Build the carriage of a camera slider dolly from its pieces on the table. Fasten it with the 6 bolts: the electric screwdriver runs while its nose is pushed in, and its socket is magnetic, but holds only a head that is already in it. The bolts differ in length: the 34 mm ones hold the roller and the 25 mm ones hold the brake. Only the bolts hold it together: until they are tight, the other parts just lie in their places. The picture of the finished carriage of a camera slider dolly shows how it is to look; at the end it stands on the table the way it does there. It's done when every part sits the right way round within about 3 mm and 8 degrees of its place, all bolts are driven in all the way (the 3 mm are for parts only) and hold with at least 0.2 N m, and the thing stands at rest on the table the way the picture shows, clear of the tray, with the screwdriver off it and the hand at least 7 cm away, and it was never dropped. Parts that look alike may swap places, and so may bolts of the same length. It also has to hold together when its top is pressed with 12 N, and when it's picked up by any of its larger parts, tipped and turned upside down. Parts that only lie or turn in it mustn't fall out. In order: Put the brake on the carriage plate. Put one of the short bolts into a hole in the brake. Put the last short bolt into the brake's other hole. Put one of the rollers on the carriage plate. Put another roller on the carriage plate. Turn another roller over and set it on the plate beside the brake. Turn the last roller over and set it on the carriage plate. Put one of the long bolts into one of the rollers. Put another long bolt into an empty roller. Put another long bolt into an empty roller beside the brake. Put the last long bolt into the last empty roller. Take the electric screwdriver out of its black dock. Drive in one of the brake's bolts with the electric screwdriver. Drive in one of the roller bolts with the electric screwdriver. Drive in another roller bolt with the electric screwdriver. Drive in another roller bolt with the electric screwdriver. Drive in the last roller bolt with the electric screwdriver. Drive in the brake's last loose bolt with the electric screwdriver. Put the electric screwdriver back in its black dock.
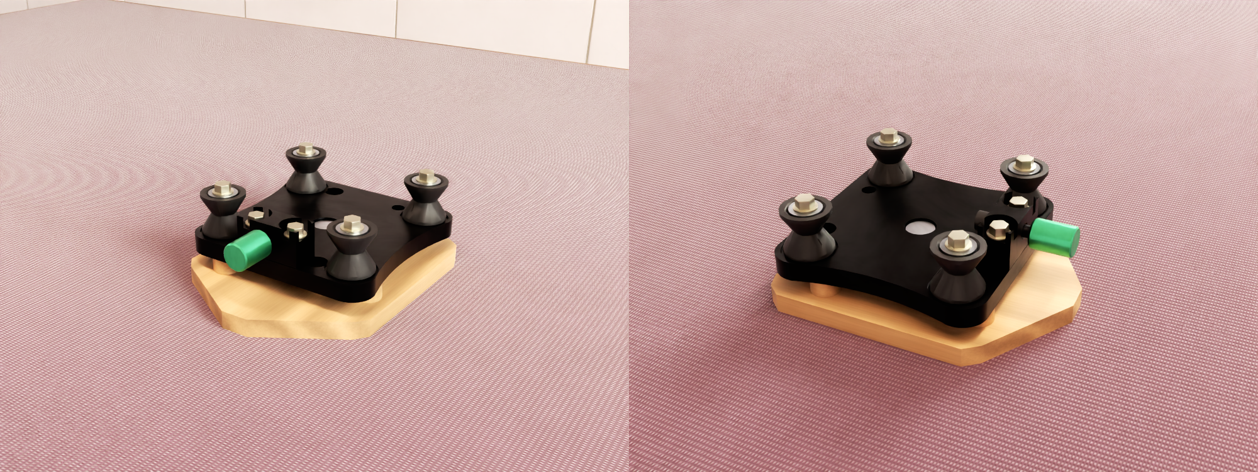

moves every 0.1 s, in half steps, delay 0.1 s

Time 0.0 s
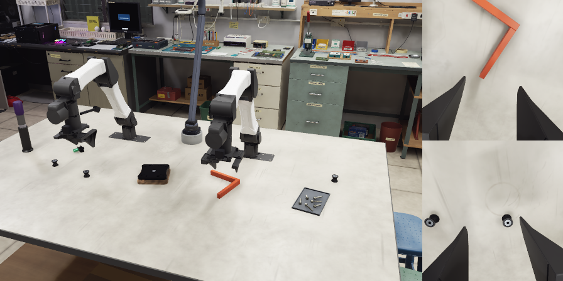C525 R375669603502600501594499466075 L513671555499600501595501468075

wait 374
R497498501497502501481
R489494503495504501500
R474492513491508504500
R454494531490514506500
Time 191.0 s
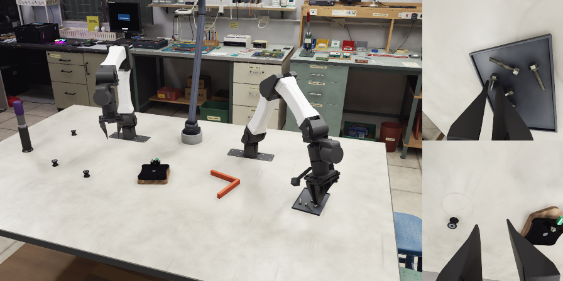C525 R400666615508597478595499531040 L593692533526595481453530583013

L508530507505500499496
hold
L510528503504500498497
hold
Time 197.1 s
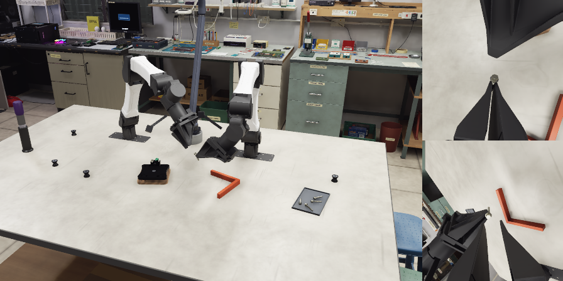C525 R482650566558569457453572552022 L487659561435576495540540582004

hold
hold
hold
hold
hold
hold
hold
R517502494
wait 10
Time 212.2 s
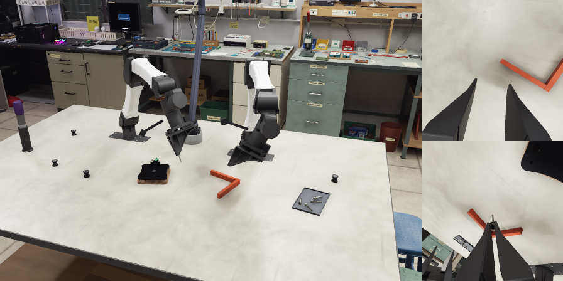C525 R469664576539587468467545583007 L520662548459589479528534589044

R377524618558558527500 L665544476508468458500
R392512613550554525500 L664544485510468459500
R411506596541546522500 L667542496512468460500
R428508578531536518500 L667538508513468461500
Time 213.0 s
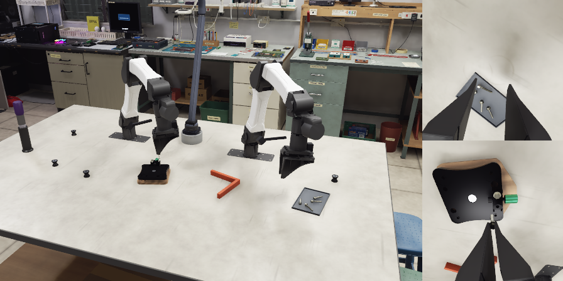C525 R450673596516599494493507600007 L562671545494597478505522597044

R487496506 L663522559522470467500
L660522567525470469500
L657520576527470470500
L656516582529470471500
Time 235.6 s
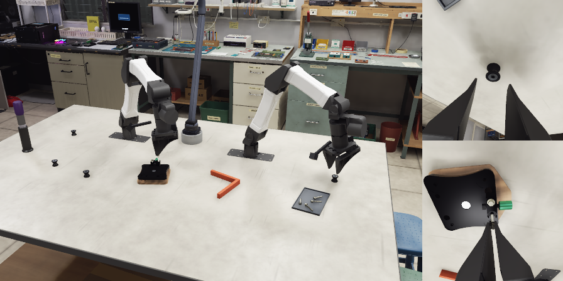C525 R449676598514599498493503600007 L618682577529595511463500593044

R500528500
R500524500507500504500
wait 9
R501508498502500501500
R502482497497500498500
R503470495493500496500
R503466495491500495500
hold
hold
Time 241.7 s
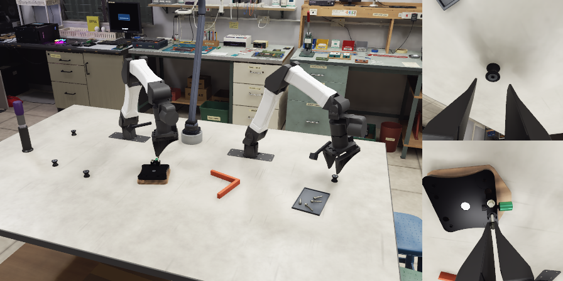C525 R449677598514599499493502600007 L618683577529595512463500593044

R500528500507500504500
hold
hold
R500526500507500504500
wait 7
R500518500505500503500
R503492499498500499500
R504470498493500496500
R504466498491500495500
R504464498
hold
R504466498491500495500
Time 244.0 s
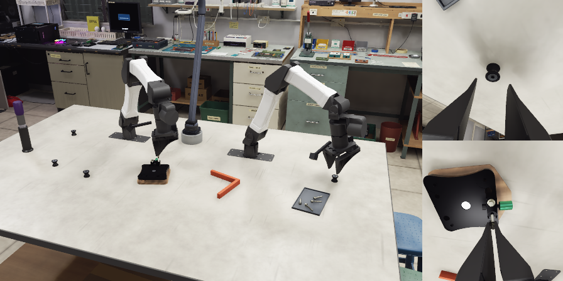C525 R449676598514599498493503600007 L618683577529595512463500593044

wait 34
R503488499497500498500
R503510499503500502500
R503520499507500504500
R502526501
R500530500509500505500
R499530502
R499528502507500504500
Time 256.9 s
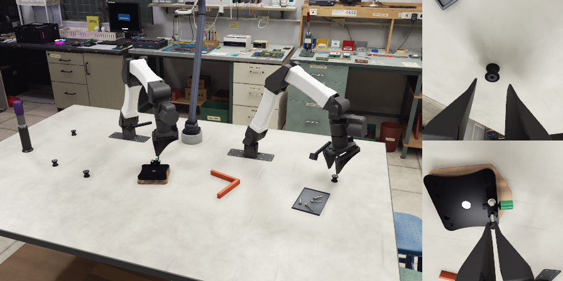C525 R449676598514599498493503600007 L618683577529595512463500593044

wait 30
R501472498
hold
hold
hold
hold
hold
hold
hold
R501472498493500496500
hold
hold
hold
hold
hold
hold
hold
hold
hold
hold
hold
hold
hold
hold
hold
hold
hold
hold
hold
hold
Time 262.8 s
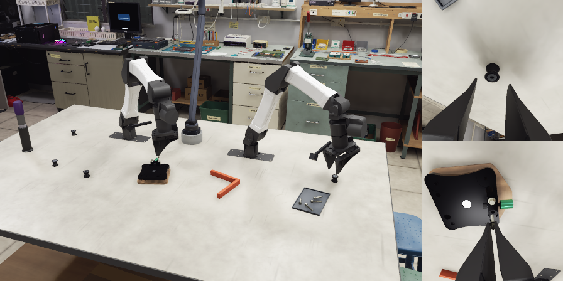C525 R449675598514599498493503600007 L618683577529595512463500593044

hold
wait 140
R499490502498506499500
R496508502502514504500
R495514504503516506500
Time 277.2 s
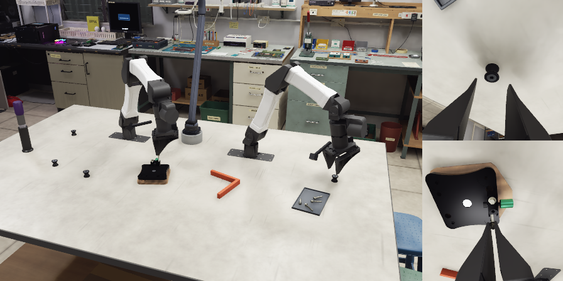C525 R449675598514599498493504600007 L618683577529595512463499593044

R494516503503516506500
hold
hold
R496514500504506505500
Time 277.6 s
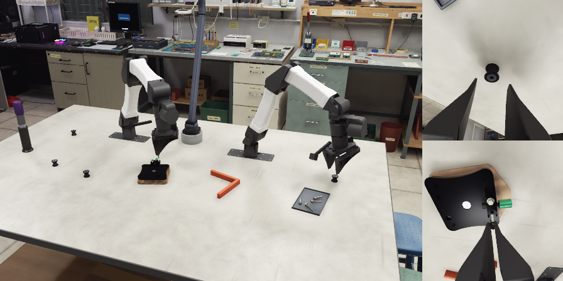C525 R449675598514599497498503600007 L618683577529595512463499593044

hold
hold
hold
hold
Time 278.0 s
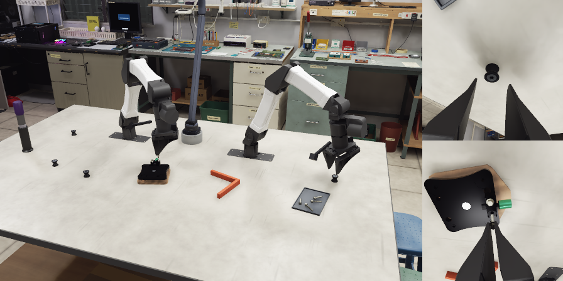C525 R449676598513599498499503600007 L618683577529595512463499593044

hold
hold
hold
hold
hold
hold
hold
hold
hold
hold
hold
hold
hold
hold
hold
hold
hold
hold
hold
hold
hold
hold
hold
hold
hold
hold
hold
hold
hold
hold
hold
hold
hold
hold
hold
hold
R498508499502502504500
R499500497499498502500
R500492496498496499500
hold
hold
R500492496498496499500
hold
hold
hold
hold
hold
hold
hold
hold
R502494497
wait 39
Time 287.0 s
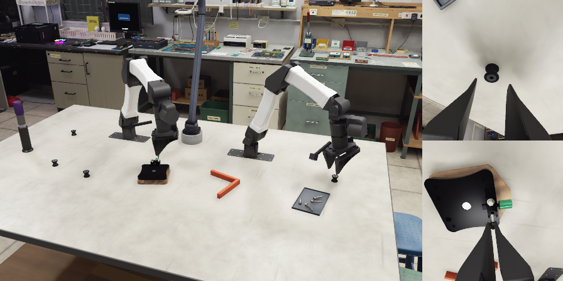C525 R449676598513599497498503600007 L618683577529595512463499593044

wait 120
R501494498
R501494498498502499500
R500492500498504499500
hold
hold
hold
hold
R500494500498504499500
hold
hold
hold
hold
hold
hold
hold
hold
hold
hold
hold
hold
hold
hold
hold
hold
hold
hold
hold
hold
hold
hold
hold
hold
hold
hold
hold
hold
hold
hold
hold
hold
hold
hold
hold
hold
hold
hold
hold
hold
hold
hold
hold
hold
hold
hold
hold
R500498500500502500500
R500510500503502502500
R500520500505500503500
R500526500507500504500
R500530500509500505500
R500534500
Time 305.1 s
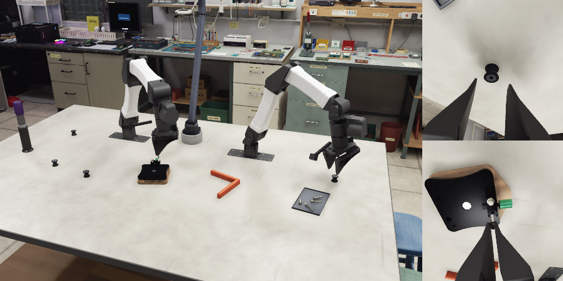C525 R449676598513599497499503600007 L618683577529595512463499593044

R499530502509500505500
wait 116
R500516500503500502500
R503492499498500499500
R505474499493500496500
R504472500
R503472499493502496500
R500472500492506498500
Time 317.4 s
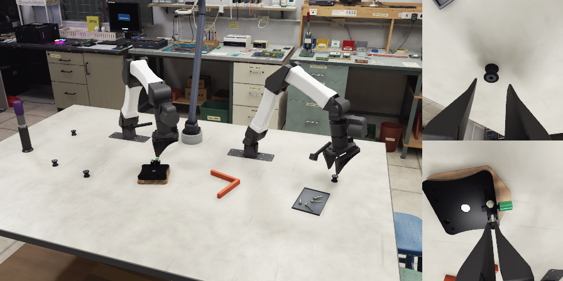C525 R449677598513599499498501600007 L618683577529595512463499593044

R498472499
R498472499492508498500
hold
R499474497
hold
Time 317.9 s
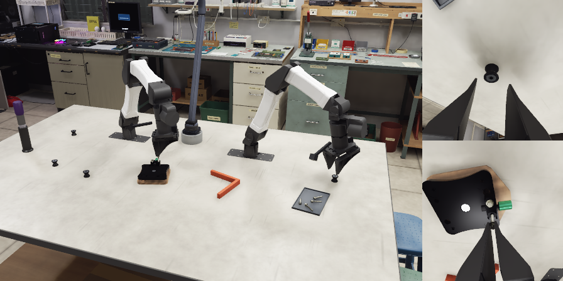C525 R449676598513599498500502600007 L618683577529595512463499593044

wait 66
R499482497496502500500
R499490497496504502500
R499492497
hold
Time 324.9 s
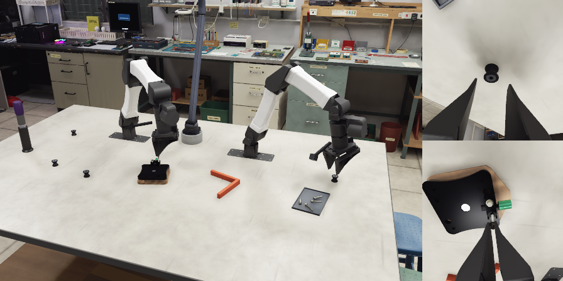C525 R449676598513599498501502600007 L618683577529595512463499593044

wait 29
R503504499502502501500
R503518502505500503500
R502524504
R501528503507500504500
R501530503
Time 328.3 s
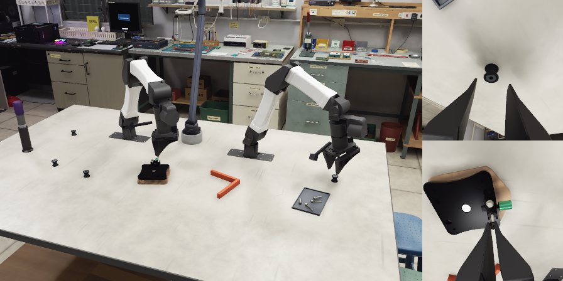C525 R449677598512599498501502600007 L618683577529595512463499593044

R501530503509500505500
hold
hold
hold
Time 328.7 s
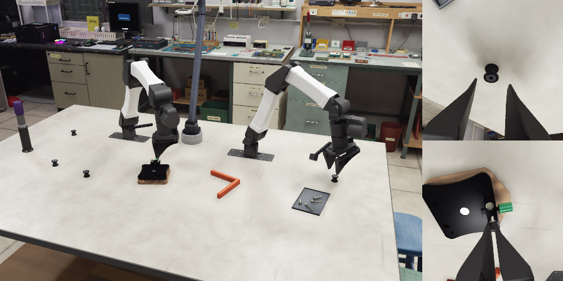C525 R449679598511599500501500600007 L618683577529595512463499593044

hold
hold
hold
hold
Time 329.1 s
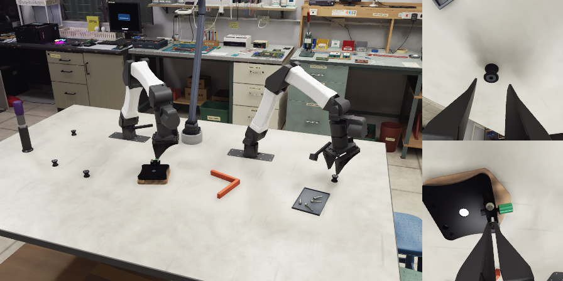C525 R449679599511599501501499600007 L618683577529595512463499593044

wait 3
R504514500503496502500
R507518500504490500500
R509522501505486499500
R509524501507486500500
R509524501507486500500
R509522501507490500500
hold
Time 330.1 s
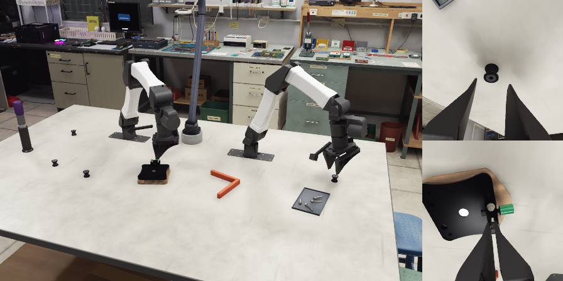C525 R449680598511599502498498600007 L618683577529595512463499593044

hold
hold
hold
hold
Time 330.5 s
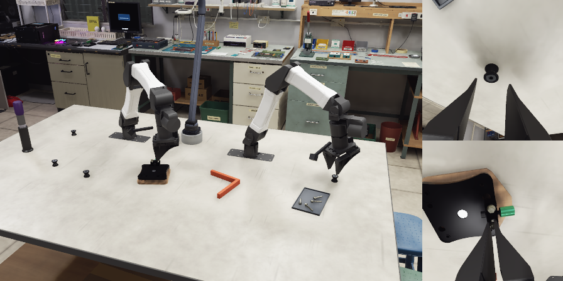C525 R449681598510599503496497600007 L618683577529595512463499593044

hold
hold
hold
hold
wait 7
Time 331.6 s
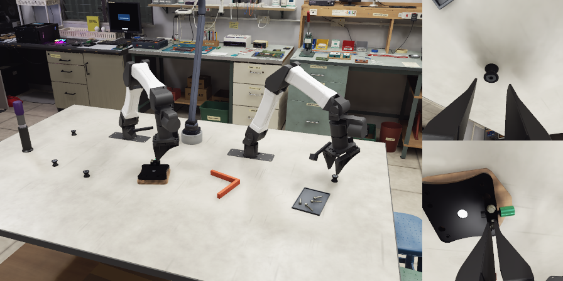C525 R449681598510599503496497600007 L618683577529595512463499593044

hold
R506512501
R503514502503498502500
R503518502505500503500
R502520504
R502522504
R502520504505500503500
hold
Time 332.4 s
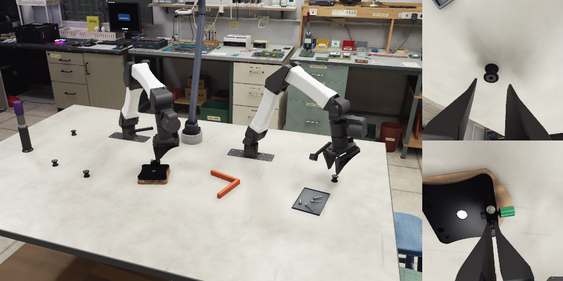C525 R449682599510599503496497600007 L618683577529595512463499593044

hold
hold
hold
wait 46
L504504500503500499494
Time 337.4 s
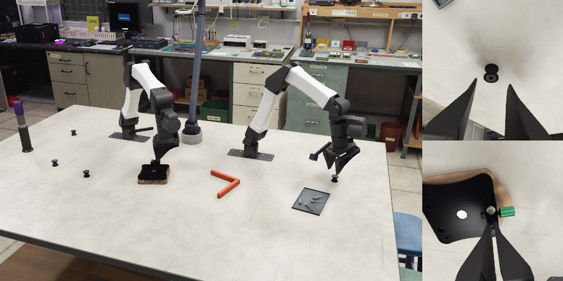C525 R449682599510599503496497600007 L618683578529595512463499593044

L505504496498502499500
L509506489494502499500
L510518487492502498500
L511532490
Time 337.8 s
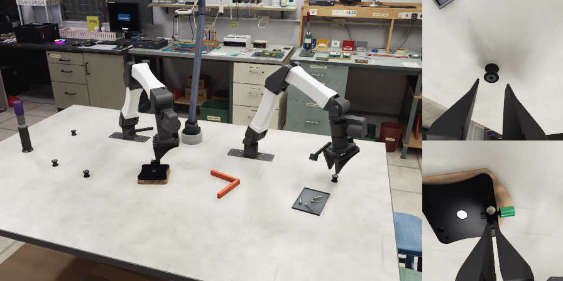C525 R449682599510599503496497600007 L618683577529595512463500593038

L509542496495502501500
L505548503498502503500
L505546508500502504500
L507546509
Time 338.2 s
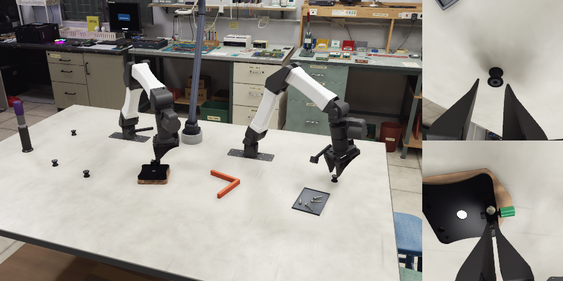C525 R449682599510599503496497600007 L619686576530595510463502593038

L501544510501502505500
L499538509
L499530506501502505500
hold
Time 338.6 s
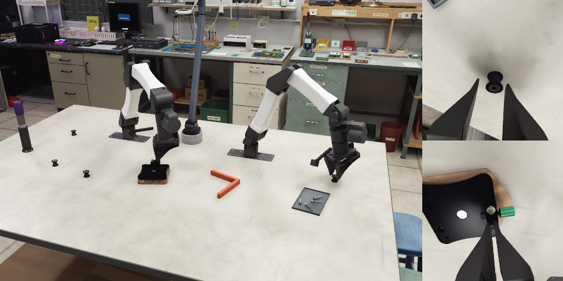C525 R449682599510599503496497600007 L620690577530595510463502593038

hold
hold
L497520505501502505494
hold
hold
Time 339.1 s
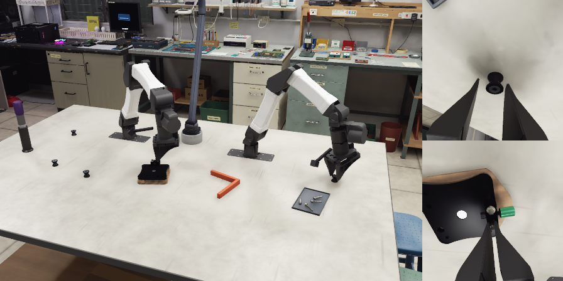C525 R449682599510599503496497600007 L620690577530595510463502593037

L497520505501502505494
hold
L497520505501500505494
hold
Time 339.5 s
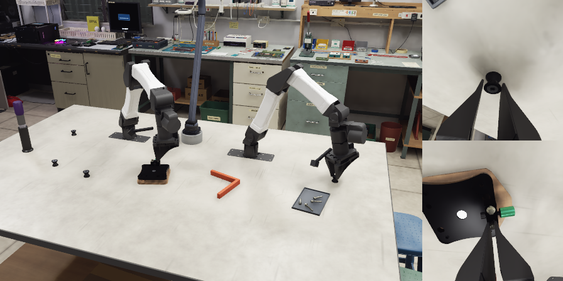C525 R449682599510599503496497600007 L620690577530595510463502593026

hold
hold
L497520505501500505494
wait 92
R502518504505500503512
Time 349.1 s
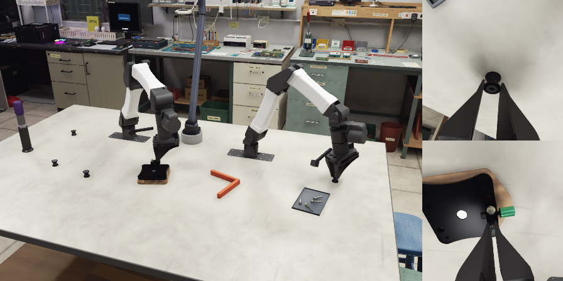C525 R449682598510599503496497600007 L620690577530595509463502593024

hold
hold
hold
R503510502502500501500 L498516503
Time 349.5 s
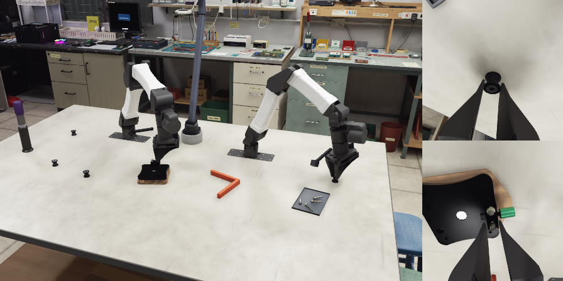C525 R449682599509599504496496600019 L620690577530595509463502593024

R503488499497500498500 L497494501501502503500
R505466496490500494500 L496472495500504500500
R506454494487500490500 L490456489499510502500
R506442494486498489500 L482444480498520503500
R499436490483498485500 L475436464496534502500
R489438484484500484525 L461438447495548504500
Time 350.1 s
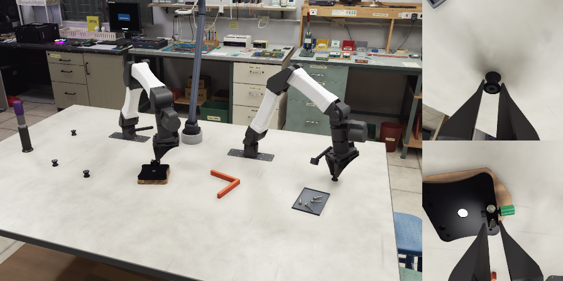C525 R449680598511599501496499600019 L619687577529595510465501594024

R466450475487506483500 L438452431498564508500
R435462464490512482500 L419468420503574511500
R401476451493522484500 L405480416505582512500
R375486447495528485500 L394488416505588512500
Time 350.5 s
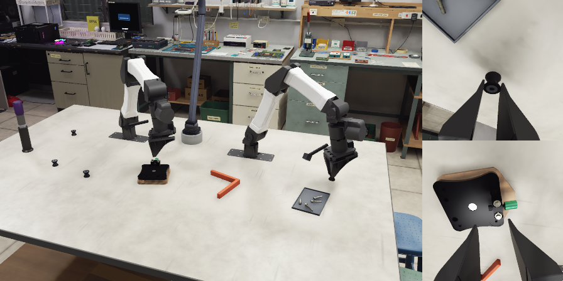C525 R446674596516599496499504600044 L614684569528596504485500599024

R362490451495530485500 L388494422505590512500
R355492459495530485500 L386496430506590513500
R355490470493530484500 L387494436506590510500
R356488476490530485500 L389490437506590510500
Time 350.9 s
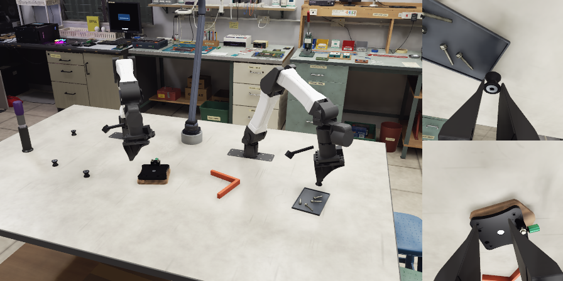C525 R423674588520598493519503598044 L596682556523597495529499596024

R359484484490530485500 L388490441506590510500
R359482491488530486500 L384492445507592509500
R359482496487530487500 L381494451507592509500
R357484502486530489500 L375496456507592509500
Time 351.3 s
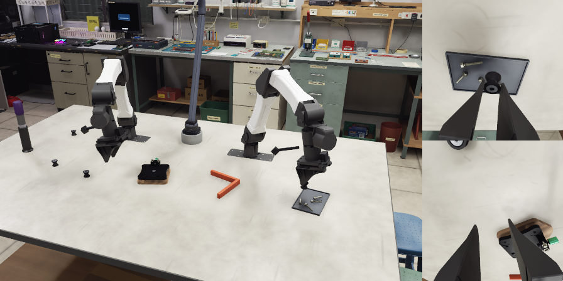C525 R400675585523597488537503593044 L580680547517598487564499577024

R368496508486530492500 L374498458507592509500
R383508513488526493500 L376498462505590508500
R415520517490520494500 L378498467505590508500
R444524516491512495500 L379498473505590508500
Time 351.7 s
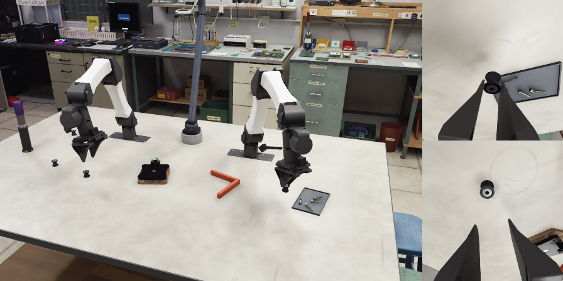C525 R380676587523596481553504585044 L562679541509598483589499545024

R473520510 L378498479506590506500
R490510501492500498500 L375498484504592505500
L371498491504592505500
R502490492 L368498499503592506500
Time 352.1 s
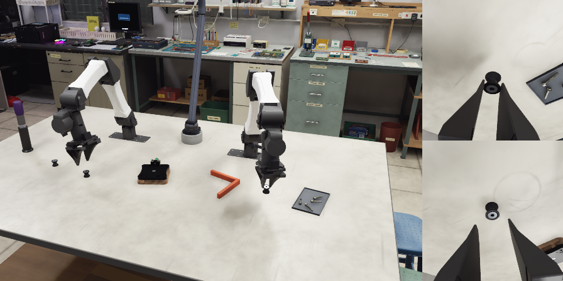C525 R374681590523595481557502582044 L545678537501598481600500507024

L369496506503592506500
R503490495491498499500 L370494512503592506500
L370496516503590506500
L369500521503590506500
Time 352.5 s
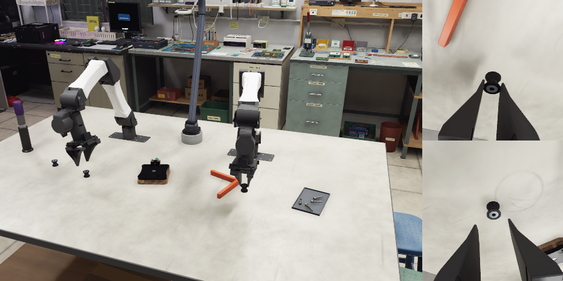C525 R374681590523595481557503582044 L526676538492598483594502467024

L368502527501590505500
L369504534501592505500
L370504539501592505500
L369500541500592507500
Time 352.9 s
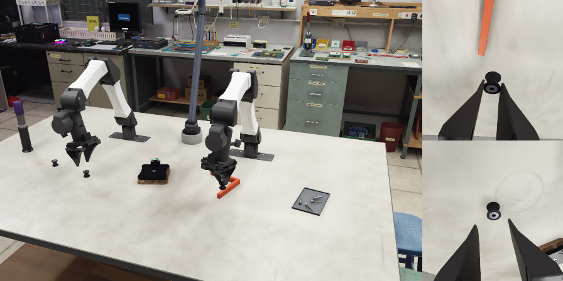C525 R374682590523595480557503582044 L507676542484598487574503433024

L371498545500590507500
L372496552500590507500
L373498562500590507500
L375500570500590507500
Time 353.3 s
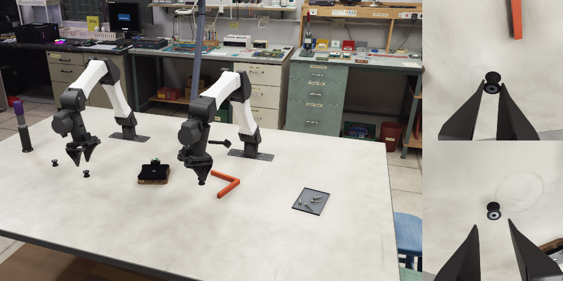C525 R374682589523595480557503582044 L489675548478597493541503409024

L379500580499590509500
L383498584499590509500
L387498589498588511500
L391498591498584511500
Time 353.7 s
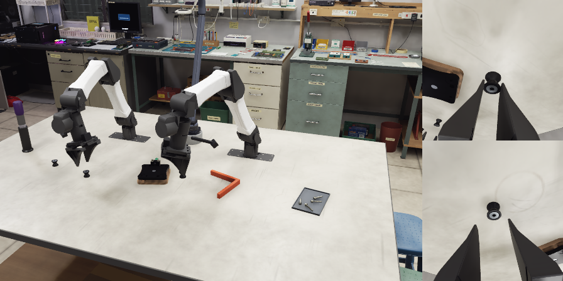C525 R374682589523595480557503582044 L472674560473596501502502400024

L397508588498576511500
L407520582499566509500
L425534567500550507500
L443548550501536505500
